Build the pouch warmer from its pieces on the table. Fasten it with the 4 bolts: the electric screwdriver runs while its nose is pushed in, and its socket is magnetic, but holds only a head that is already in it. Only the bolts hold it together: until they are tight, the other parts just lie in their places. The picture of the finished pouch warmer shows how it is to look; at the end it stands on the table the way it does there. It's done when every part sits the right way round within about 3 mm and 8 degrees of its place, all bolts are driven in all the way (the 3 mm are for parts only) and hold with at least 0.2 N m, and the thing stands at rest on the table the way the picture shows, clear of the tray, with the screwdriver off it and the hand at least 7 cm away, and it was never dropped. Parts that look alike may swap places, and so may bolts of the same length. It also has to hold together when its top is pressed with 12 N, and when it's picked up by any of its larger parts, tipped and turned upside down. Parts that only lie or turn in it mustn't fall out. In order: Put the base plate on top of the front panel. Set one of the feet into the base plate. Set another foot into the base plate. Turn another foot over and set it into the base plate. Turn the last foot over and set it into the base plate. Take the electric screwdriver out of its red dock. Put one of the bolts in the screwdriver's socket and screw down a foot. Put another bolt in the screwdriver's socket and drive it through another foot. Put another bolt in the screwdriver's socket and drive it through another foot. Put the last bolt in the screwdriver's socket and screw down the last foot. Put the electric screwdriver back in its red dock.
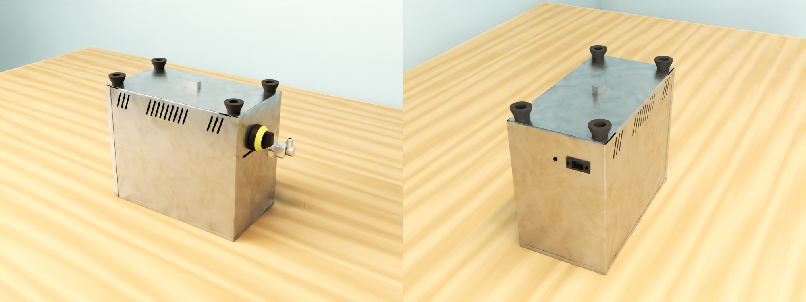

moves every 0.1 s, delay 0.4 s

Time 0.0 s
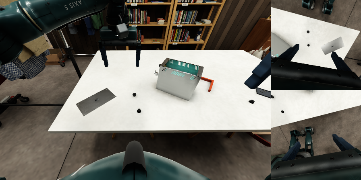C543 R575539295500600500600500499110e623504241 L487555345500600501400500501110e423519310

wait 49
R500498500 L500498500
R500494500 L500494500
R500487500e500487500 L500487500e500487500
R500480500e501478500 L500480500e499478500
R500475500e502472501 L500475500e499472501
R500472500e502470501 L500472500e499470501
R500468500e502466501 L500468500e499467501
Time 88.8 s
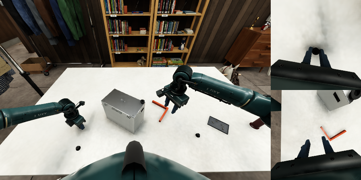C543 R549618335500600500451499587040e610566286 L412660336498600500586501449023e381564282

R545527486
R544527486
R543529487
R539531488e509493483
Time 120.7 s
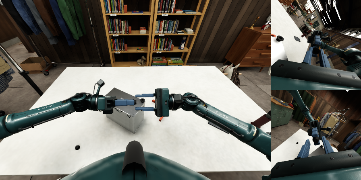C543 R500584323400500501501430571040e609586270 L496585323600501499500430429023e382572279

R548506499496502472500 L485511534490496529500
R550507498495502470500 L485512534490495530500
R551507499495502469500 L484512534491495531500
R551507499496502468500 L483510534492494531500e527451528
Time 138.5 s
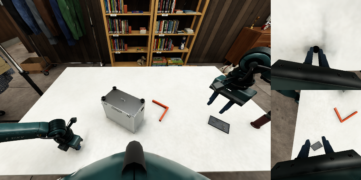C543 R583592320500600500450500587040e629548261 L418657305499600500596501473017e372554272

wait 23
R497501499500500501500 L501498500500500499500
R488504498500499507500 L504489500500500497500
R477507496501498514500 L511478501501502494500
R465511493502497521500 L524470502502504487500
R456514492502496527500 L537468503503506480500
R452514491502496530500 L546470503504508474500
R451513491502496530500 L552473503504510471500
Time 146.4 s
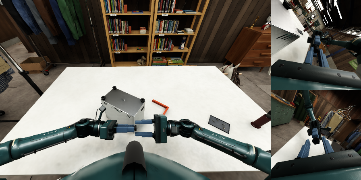C543 R498610308400500501501430571040e610591261 L497610307600501499500430429017e384584269

hold
hold
hold
hold
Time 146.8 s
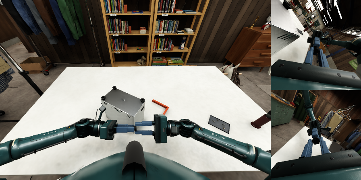C543 R498609308400500501501430571024e610591261 L497610307600501499500430429017e384584269

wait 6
L500500500500500500523
hold
hold
hold
hold
hold
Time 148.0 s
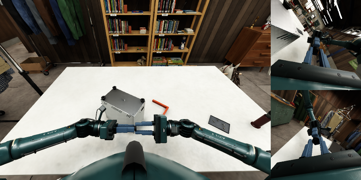C543 R498610308400500501501430571023e610591261 L497610307600501499500430429030e384584269

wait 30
R504500501500500499500 L495500500
R513499501500500497500 L485500500
R515497503501499491500 L473499499500500503500
R506495506503497482500 L465498499501500508500
R497493510504496475500 L462496500502501512500
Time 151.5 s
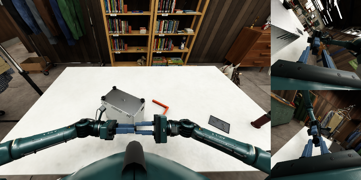C543 R498610308400500501501430571023e610590261 L497610307600501499500430429040e384584268

R494492512505496471500e502460541 L461495501502501515500
R494491512505497470500e495464539 L461494500502501517500
R494490512504497470500 L460493499503502518500
R495491513504498470500 L460494500503502518500
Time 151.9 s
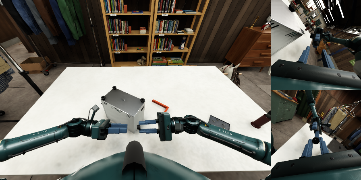C543 R502608309402518499486429569023e615578269 L486609308600508499505431428040e375574264

R496491514505498470500 L460495500502501518500
R496490513505497470500 L460494500502501518500
R497489513505497470500 L460494500502502518500
R497490513504497470500 L460494500502502518500
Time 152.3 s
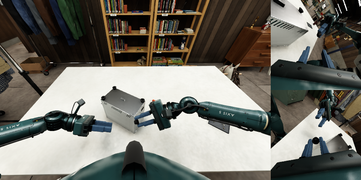C543 R500605314418557496454438563023e611563286 L469607308595532498520437425040e368558259

R497491514504497470500 L460494500502502517500
R496493514503496470500 L459493500502502518500
R496497514502496472500 L459493500502502518500
R496502512501496477500 L459493499502503518500
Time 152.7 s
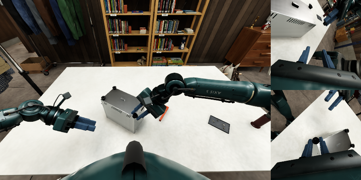C543 R498601320449586498429459557023e596550303 L452604308583556498534447423040e364548251

R497509509501497484500 L458493499502503518500
R498510505501499491500 L458493500501503518500
R500507502 L458492500501502518500
L458492499501503518500
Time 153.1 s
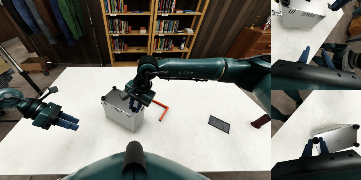C543 R497599326488599500415490552023e575539312 L435601308566575499544460420040e363543244

L458491500501503518500
R499500500500499500500 L458491501501503518500
R499500500 L457491501501503518500
L458491500501503518500
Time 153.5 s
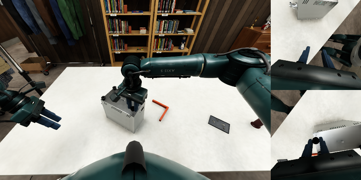C543 R496602327500600500414500551023e570539313 L417598308544590499550474418040e363540240

L460491499501503517500
L465493499501502515500
L473494500500501511500
L483497500500501507500
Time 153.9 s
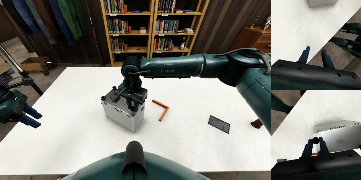C543 R496602327500600500413500550023e570539314 L399594309520598499551489415040e363538238

L493499500
hold
hold
hold
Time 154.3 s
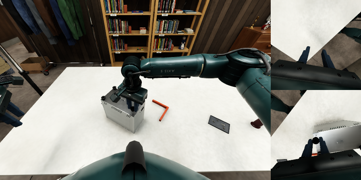C543 R496602327500600500413500550023e570539314 L386591308501600500550499414040e363537237

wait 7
L500500500500500501500
hold
hold
hold
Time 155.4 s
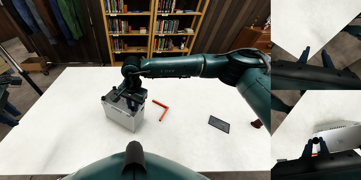C543 R496602327500600500413500550023e570539314 L385591308500600500550500413040e363537237

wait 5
R500507501
R501515501
R501518501
R500516501
R500512500
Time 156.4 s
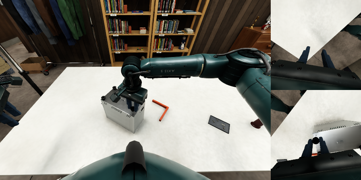C543 R496602327500600500413500550023e570540314 L385591308499600500550501413040e363537237

R500508500
R500505500
R500505501
hold
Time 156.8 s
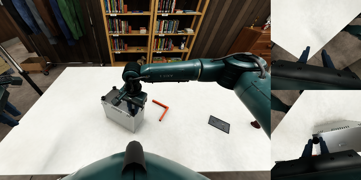C543 R496609328500600500413500550023e569543314 L385591308499600500550501413040e363537237

R500501500
hold
hold
hold
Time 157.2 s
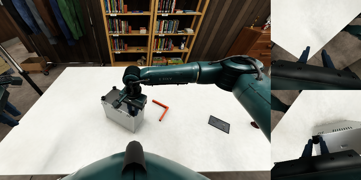C543 R496611328500600500413500550023e569544314 L385591308499600500550501413040e363537237

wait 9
R500501500500500500515
hold
hold
hold
hold
hold
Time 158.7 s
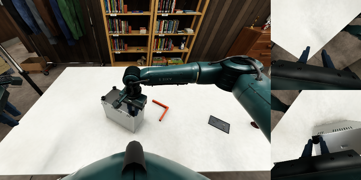C543 R496611328500600500413500550033e569544314 L385591308499600500550501413040e363537237

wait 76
R500498500 L499500499500500500516
R501489500 L492501492e500500490
R504479499e505486499 L489502486
R517476496 L508502487e501498489
R532480494e532486492 L532502492
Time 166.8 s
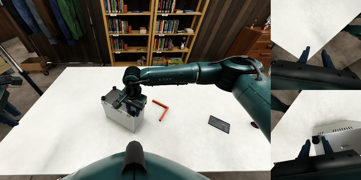C543 R496611328500600500413500550038e569544314 L385591308499600500550501413045e363537237

R545489493 L548502501
R551492493 L551499508
R554496490 L553500511
R555495490 L553500512
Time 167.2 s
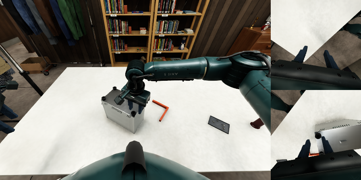C543 R503602327500600501413500550038e577539312 L389591304499600500550501413056e363536233

R555494490 L553499512e507515549
R555494490 L552500512
R554494491 L552499512
R554494491 L552500512e521513553
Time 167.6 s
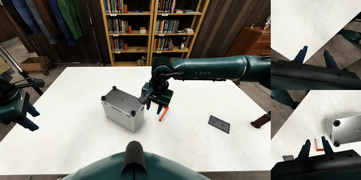C543 R525600323500600501413499550038e597537302 L410591307499600500550501413056e364543249

R555493491 L551500513
R555494490 L551501512
R554495490 L551501511
R553495491 L552500512
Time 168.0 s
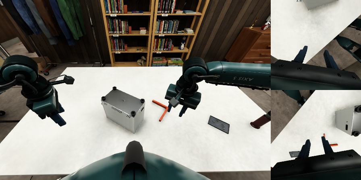C543 R548598318500600501413499550038e616537286 L432592312499600500550501413056e371550271

R553495491 L552499512e539497542
R554495491 L552499512e539489538
R555494491 L551499512
R555493491 L551500512
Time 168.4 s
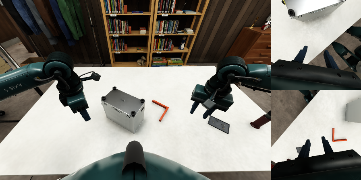C543 R570596314500600501413499550038e628539265 L453592317499600500550501413056e386554291

R553494491 L551500512
R549496492 L552500512
R539497494 L552501512
R528498496 L552501512
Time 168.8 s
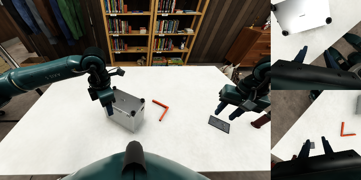C543 R593592310500600501413499550038e632540246 L475591322499600500550501413056e404551306

R514499498 L551501512
R505499499 L551500512
L551500512
L551500512
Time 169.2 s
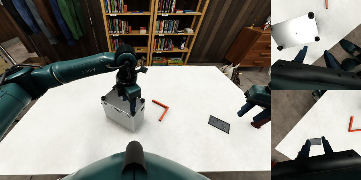C543 R610591307500600500413499550038e633541236 L497592327499600500550501413056e425550314

L550500512
L547500512
L537500510
L525500507
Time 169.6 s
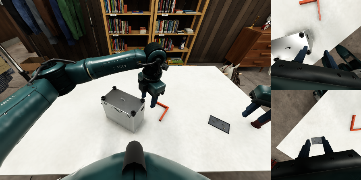C543 R611591307500600500413500550038e633541235 L518592331499600500550501413056e447548315

L512500504
hold
L500500501
hold
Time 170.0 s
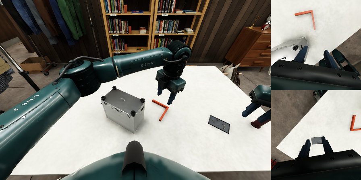C543 R611591307500600500413500550038e632541235 L534592335499600500550501413056e464545312

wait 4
B500499500
B500497500
B500494500
B500492500
